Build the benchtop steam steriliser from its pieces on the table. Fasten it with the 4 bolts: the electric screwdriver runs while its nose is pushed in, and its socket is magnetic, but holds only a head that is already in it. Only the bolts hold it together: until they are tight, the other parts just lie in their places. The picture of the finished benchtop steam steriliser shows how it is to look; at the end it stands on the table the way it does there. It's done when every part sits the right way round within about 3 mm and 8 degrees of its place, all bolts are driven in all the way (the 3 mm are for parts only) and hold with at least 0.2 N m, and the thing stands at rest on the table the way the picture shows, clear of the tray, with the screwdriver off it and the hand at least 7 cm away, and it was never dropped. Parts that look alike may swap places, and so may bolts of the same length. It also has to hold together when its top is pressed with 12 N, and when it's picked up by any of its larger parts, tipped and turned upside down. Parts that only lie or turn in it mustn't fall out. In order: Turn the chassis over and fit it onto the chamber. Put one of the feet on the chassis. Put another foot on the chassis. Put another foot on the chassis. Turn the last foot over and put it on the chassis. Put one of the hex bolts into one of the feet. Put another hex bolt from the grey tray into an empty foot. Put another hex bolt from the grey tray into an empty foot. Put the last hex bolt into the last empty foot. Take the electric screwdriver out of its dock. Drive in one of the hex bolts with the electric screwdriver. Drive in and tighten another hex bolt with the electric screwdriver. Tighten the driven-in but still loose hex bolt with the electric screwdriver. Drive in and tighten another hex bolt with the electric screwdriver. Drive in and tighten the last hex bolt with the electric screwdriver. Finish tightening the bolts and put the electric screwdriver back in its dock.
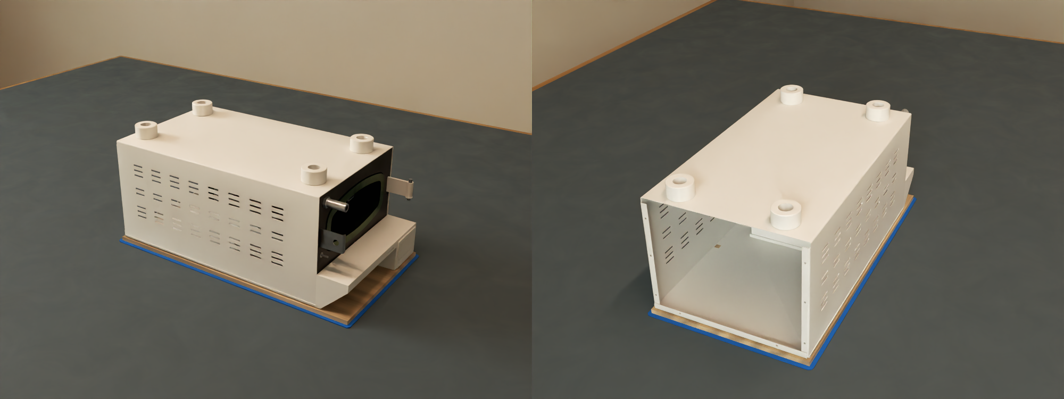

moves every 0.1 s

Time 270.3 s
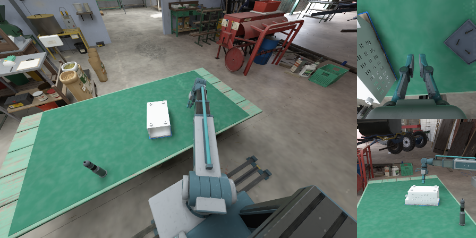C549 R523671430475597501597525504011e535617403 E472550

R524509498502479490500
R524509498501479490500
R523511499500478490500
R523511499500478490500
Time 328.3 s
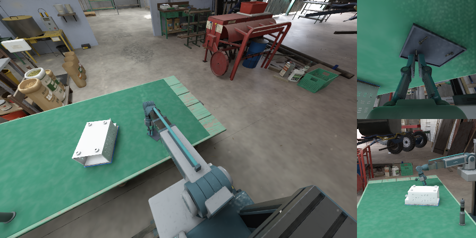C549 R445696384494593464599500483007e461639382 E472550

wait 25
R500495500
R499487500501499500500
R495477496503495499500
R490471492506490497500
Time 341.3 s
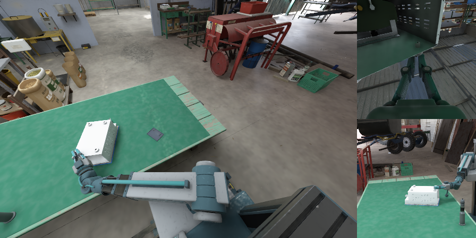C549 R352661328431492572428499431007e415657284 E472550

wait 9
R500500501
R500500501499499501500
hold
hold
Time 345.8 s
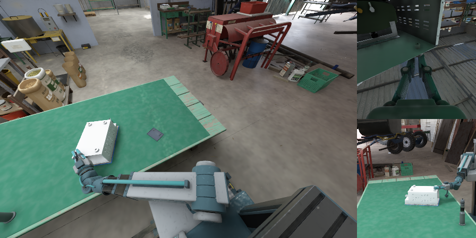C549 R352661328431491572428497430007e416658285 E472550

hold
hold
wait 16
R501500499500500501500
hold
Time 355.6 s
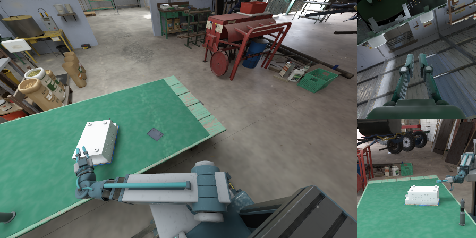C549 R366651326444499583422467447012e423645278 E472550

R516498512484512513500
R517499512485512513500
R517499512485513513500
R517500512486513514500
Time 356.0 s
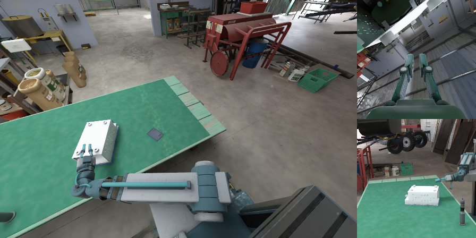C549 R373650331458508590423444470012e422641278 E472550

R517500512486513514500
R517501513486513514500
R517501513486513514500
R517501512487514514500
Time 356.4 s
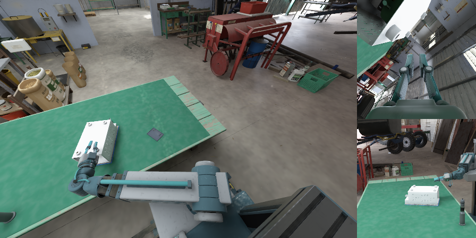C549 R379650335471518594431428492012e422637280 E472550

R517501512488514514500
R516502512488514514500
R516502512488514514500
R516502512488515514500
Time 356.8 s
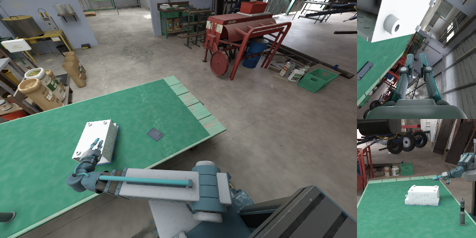C549 R385651340483528595446417514012e421633283 E472550

R516503512489515514500
R516503513489515515500
R516503513489515515500
R515504512490516515500
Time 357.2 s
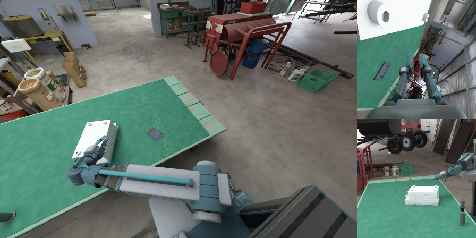C549 R391652344494538592466412534012e420629287 E472550

R516504513490516514500
R516504513490516514500
R516503513490516514500
R516504513491516514500
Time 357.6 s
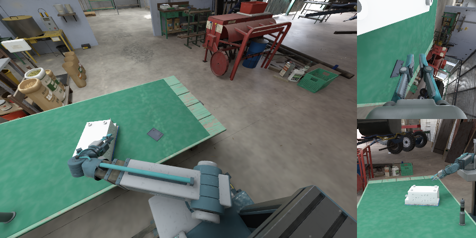C549 R396653349504549587490414549012e419626293 E472550

R515504513491517514500
R516504513492517514500
R516505512492517514500
R516505512492517513500
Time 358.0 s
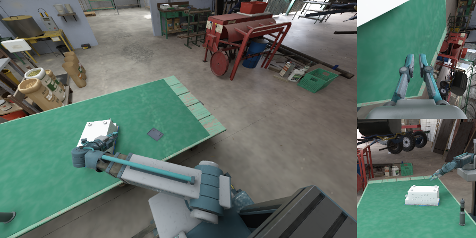C549 R401655353511558581512418556012e420622299 E472550

R515505512492517513500
R514505512492518513500
R515505512492518513500
R516505512492518513500
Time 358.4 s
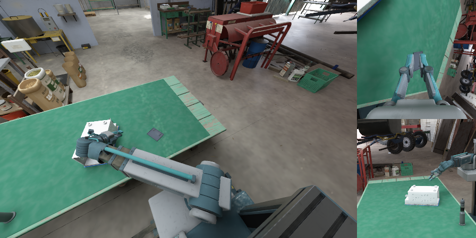C549 R407657357518569570540430558012e421619307 E472550

R516506512492518513500
R516506512493518513500
R515505512493518513500
R516505511493519512500
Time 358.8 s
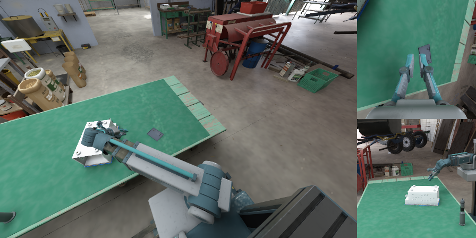C549 R413659362520578560563443552012e424617315 E472550

R516505512492519512500
R515506512493519512500
R515506513493519512500
R515506513493519511500
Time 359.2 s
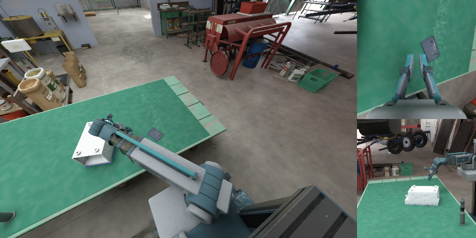C549 R419661366521585548582458539012e428615324 E472550

R515506513493519511500
R514507513493520511500
R514507512493520511500
R514507513493520511500
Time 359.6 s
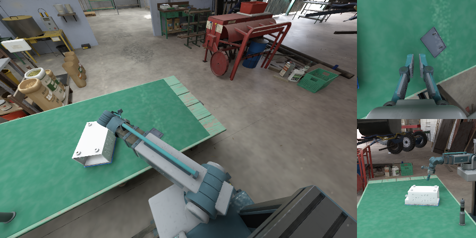C549 R424663370519592535594473521012e432614334 E472550

R515508512493519511500
R515508512493519510500
R515509512492520510500
R515509513492520510500
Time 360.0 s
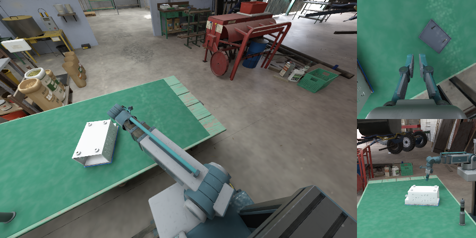C549 R429666375514596522599486499012e439613343 E472550

R515509513492520510500
R516509513492520509500
R516509513492520509500
R515509514492520509500
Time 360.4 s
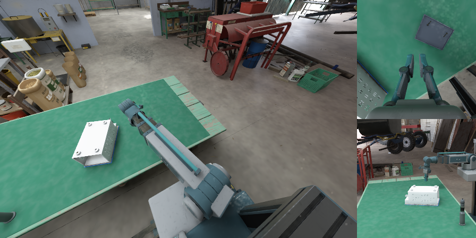C549 R435670379506599510597496476012e447615353 E472550

R514509514492520509500
R514510514492520509500
R514511514491519509500
R515511514491519509500
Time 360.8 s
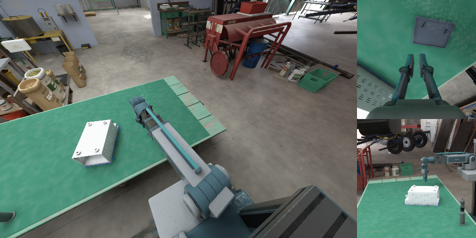C549 R440673384496600499588503453012e455617363 E472550

R516511514491520509500
R516512513490520509500
R516513514490520508500
R516516514490519508500
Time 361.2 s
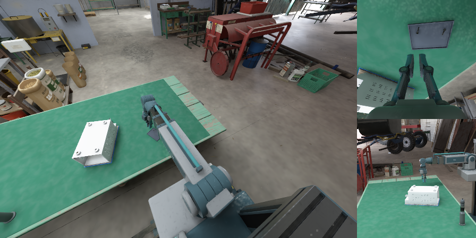C549 R446678389484598490574505432012e465621371 E472550

R516518515490519508500
R515520514490518508500
R514523513490517507500
R510524510492513506500
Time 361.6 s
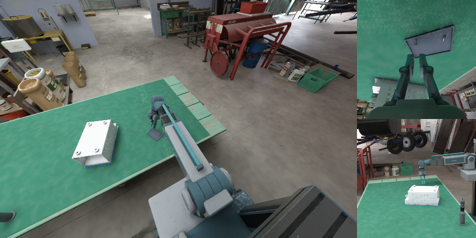C549 R451686393472594483557502418012e475628380 E472550

R507523506495509504500
R504517503
hold
hold
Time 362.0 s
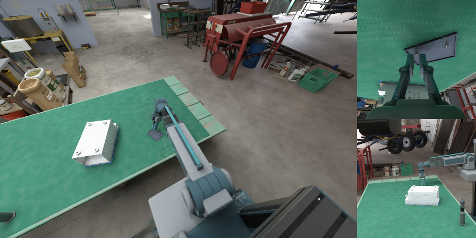C549 R452691395468593481552501415012e479635382 E472550

R500500500500500500500
R500500500
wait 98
R499500500
R498501499
R497501498
R496502497
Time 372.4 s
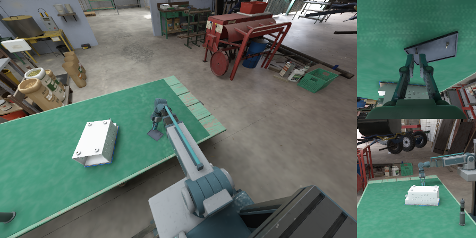C549 R451691394468593481552501415012e478635382 E472550

R495502497
R494503497
R494503497
R494503497
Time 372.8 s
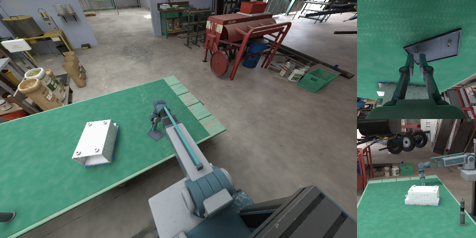C549 R450692393468593481552501415012e477636381 E472550

R495503498
R496504498
R497505498
R498506499
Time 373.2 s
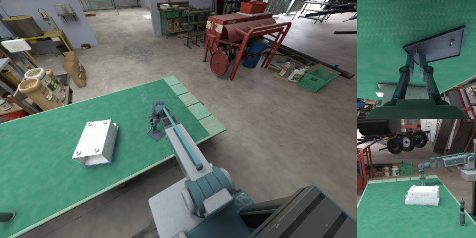C549 R448694392468593481552501415012e475637380 E472550

R499506499
R499506500
R500505500
R500503500
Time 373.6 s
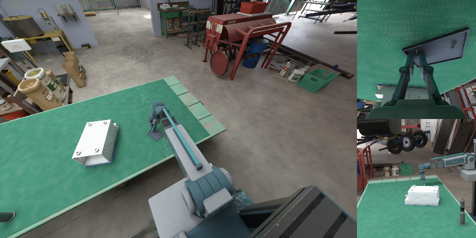C549 R448696392468593481552501415012e475639380 E472550

hold
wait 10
R501500499
hold
hold
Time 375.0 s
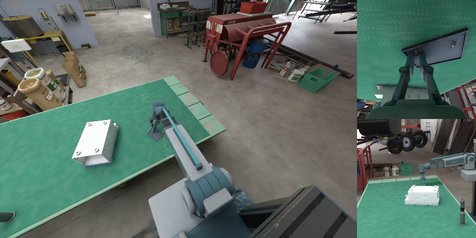C549 R448696392468593481552501415012e475639380 E472550

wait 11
R500501500
hold
hold
R500501500
hold
R500501500500500500489
hold
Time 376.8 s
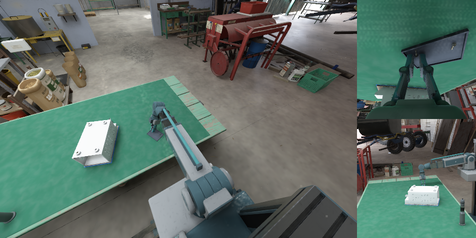C549 R448696392468593481552501415012e475639380 E472550

R500501500
hold
hold
hold
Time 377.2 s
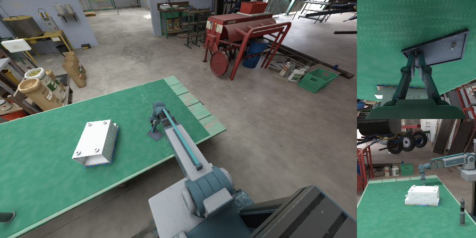C549 R448696392468593481552501415007e475639380 E472550

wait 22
R500497500
R500491500
R495481496498500502500
R487472489496499506500
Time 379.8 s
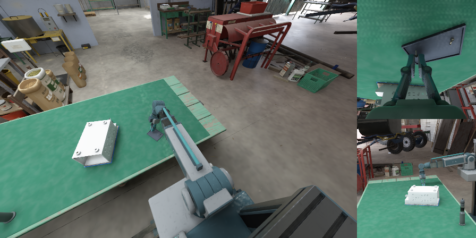C549 R448693392468593481552501415007e475637380 E472550

R477466481493499511500
R469465474490498514500
R464468469488498517500
R462470467487498518500
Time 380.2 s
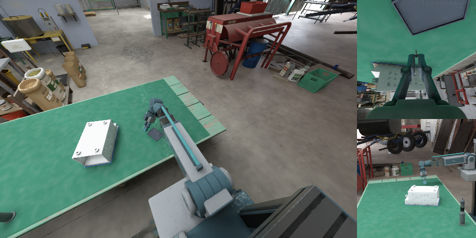C549 R436680382453583470554500416007e473631378 E472550

R461473466486498518500
R461474467486498518500
R460476468486498518500
R460478468486498519500
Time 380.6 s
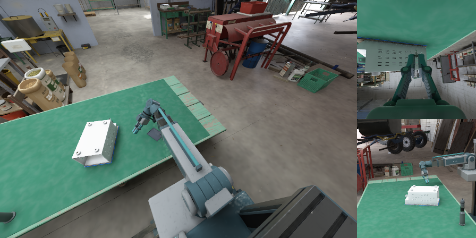C549 R422671371438565456556498417007e469631374 E472550

R459479468487499519500
R458480467487499518500
R458480468487499518500
R459481468486498518500
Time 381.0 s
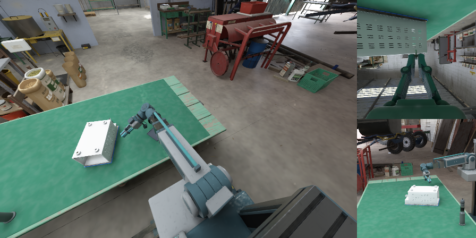C549 R407664359427542447558498419007e463635370 E472550

R459482469486498519500
R458482469487498518500
R458484467487498518500
R458486467487499518500
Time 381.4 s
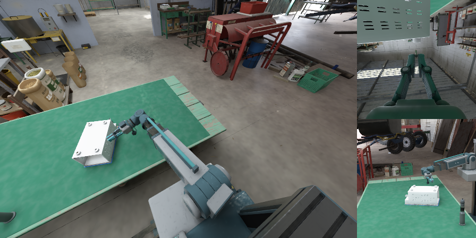C549 R392658348422517440561498421007e453642364 E472550

R460491467487499517500
R462495469488499516500
R469501474491499512500
R478506481494500508500
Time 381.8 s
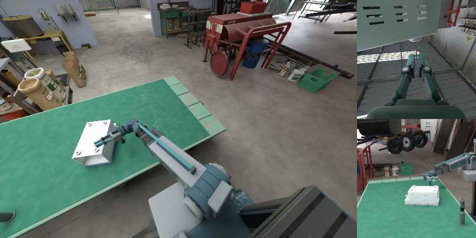C549 R380656337422495438562499422007e442651357 E472550

R487508489497500504500
hold
hold
hold
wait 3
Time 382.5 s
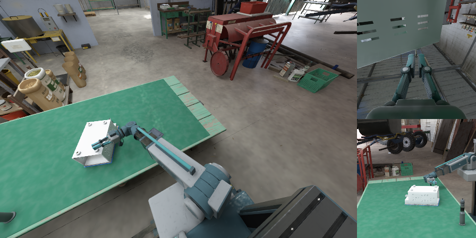C549 R377658335422492438562499422007e439655355 E472550

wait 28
R500501500
R500502500499500500500
R500504500
R500506500
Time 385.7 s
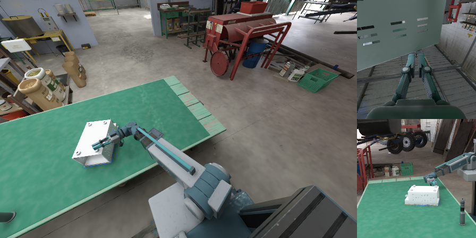C549 R377658335422491438562498422007e439656355 E472550

R500507500
R499507499
R499506499
hold
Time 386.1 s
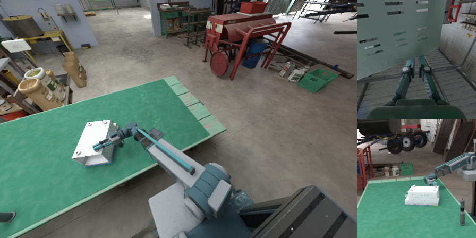C549 R377661335422491438562498422007e439658355 E472550

hold
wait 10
R500500501500500499500
hold
hold
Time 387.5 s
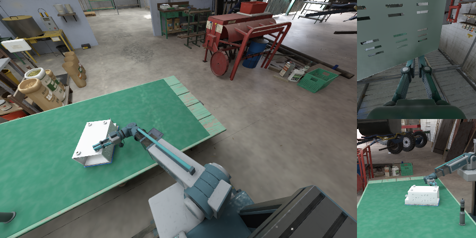C549 R377661335422492438562498422007e439658355 E472550

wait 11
R500502500
R500503500
hold
hold
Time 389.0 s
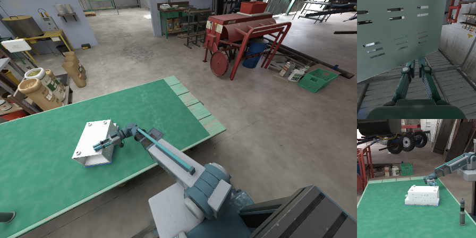C549 R377662335422492438562498422007e439658355 E472550

hold
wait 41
R500500500500500500514
R500500500500500500505
hold
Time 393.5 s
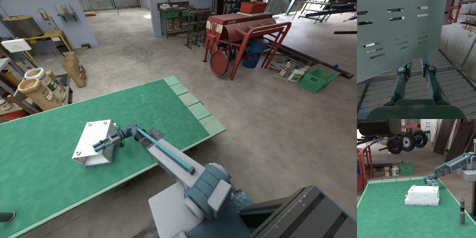C549 R377662335422492438562498422021e439658355 E472550

hold
hold
hold
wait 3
R502496501
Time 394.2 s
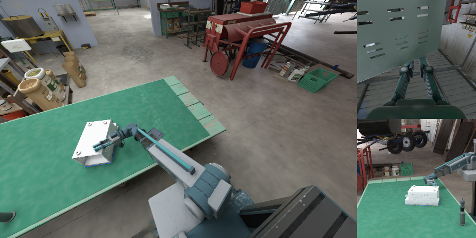C549 R377662335422492438562498422012e439658355 E472550

R505491504
R514488510501500500500
R522488517502500500500
R526490519507500502500
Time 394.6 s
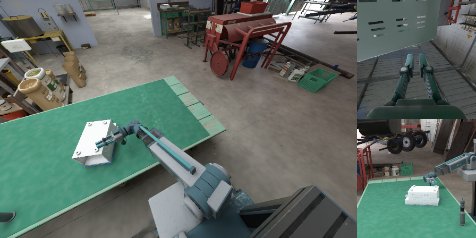C549 R382658339422493438562499422012e442655357 E472550

R525493518514499503500
R521498513519498504500
R519500511522498504500
R518502510523497505500
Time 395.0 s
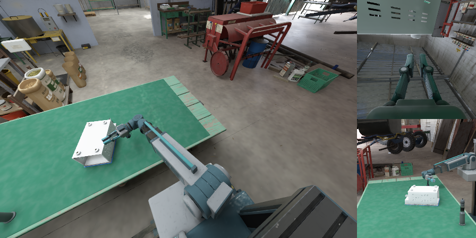C549 R390657344423504436563520425012e449649362 E472550

R519503510523497505500
R518504509523496505500
R517505509522496505500
R517505508522495505500
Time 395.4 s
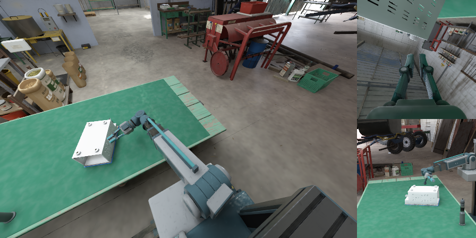C549 R396658348425517436564543437012e454644365 E472550

R517505508522494505500
R517505508522493504500
R516506509522493504500
R516506509522493504500
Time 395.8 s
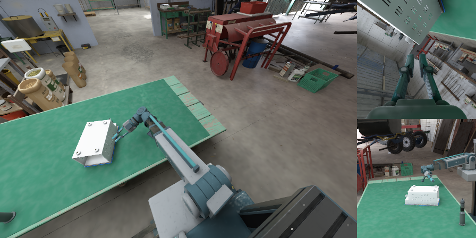C549 R402660351429531436566561456012e457639366 E472550

R517506509522492504500
R517506509522491504500
R517505509521491504500
R517505508521490504500
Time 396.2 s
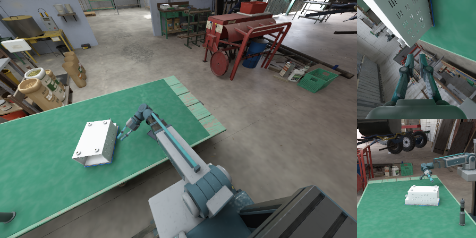C549 R408662354434544439566573481012e460634367 E472550

R517506508521490503500
R516507509521489503500
R516507509520488503500
R517508509520488503500
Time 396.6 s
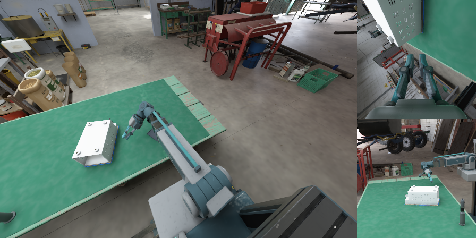C549 R414664357440556443563577509012e462630367 E472550

R517508509519487502500
R516508509519487502500
R515507509519486502500
R516507509519486502500
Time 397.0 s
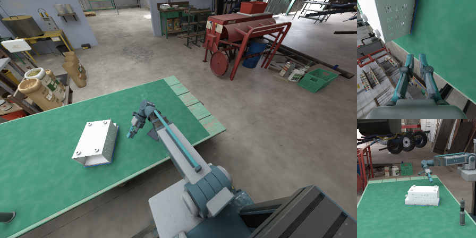C549 R420667360447568449557573537012e464627367 E472550

R516507508519486501500
R517507508518485500500
R517507508518484500500
R517507509517484500500
